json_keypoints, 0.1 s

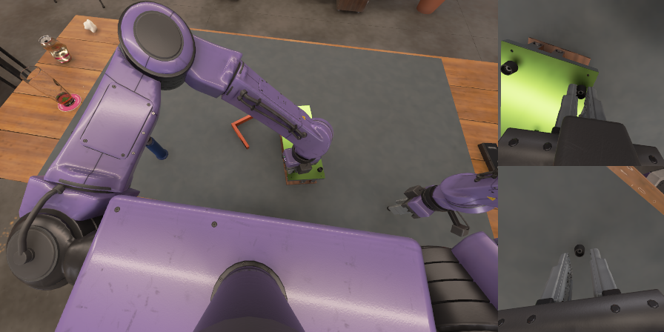R 272 -481 44, -1 2 -100, -67 74 2, 27. L 340 -108 95, 1 0 -100, -34 94 0, 14. Base. Camera 106 8 672, 36 5 -93, 14 -99 0
{"right": {"points": [273.2, -483.1, 164.1, 288.1, -498.6, 43.7, 256.3, -463.6, 44.6]}, "left": {"points": [338.8, -108.9, 215.3, 334.3, -92.4, 95.3, 345.7, -124.3, 95.3]}, "base": [0.0, 0.0, 0.000]}

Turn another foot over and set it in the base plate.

{"right": {"points": [272.5, -482.5, 158.9, 288.4, -499.6, 38.9, 256.4, -464.6, 39.0]}, "left": {"points": [338.8, -108.8, 215.5, 336.4, -98.9, 95.5, 343.2, -117.8, 95.5]}}
